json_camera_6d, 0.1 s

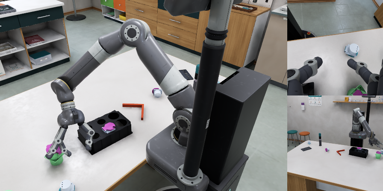R -281 229 1042, 24 97 -5, -87 20 -45, 61, tips 0 -43 176, 30 119 162, 0 41 178, -30 119 162. Base. Camera 915, 1 -82 -57
{"arm": {"position": [-0.281, 0.229, 1.042], "rotation": [0.423, -0.154, -0.893, -0.873, 0.196, -0.447], "gripper": 0.061, "thumb": [0.000, -0.043, 0.176], "index": [0.030, 0.119, 0.162], "middle": [0.000, 0.041, 0.178], "ring": [-0.030, 0.119, 0.162]}, "base": [0.000, 0.000, 0.000]}

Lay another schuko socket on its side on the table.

{"arm": {"position": [-0.305, 0.256, 1.014], "rotation": [0.243, -0.263, -0.934, -0.965, 0.033, -0.260], "gripper": 0.061, "thumb": [0.000, -0.044, 0.176], "index": [0.030, 0.124, 0.157], "middle": [0.000, 0.041, 0.178], "ring": [-0.030, 0.124, 0.157]}, "base": [0.000, 0.000, 0.000]}
